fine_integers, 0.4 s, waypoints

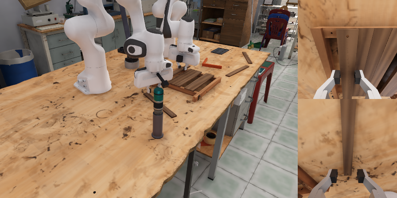R 387 -288 64, 0 0 -100, -38 -92 0, 38. L 356 55 62, -1 -4 -100, 100 -5 0, 26. Camera 936 -1072 560, -51 70 -50, 80 59 0
38672,-28839,6373,-30807,6105,-10,3838,35606,5455,6222,22546,21516,-499,2639

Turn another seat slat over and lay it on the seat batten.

38586,-28756,5854,-30776,6100,-34,3838,35611,5448,6225,22532,21536,-520,2276
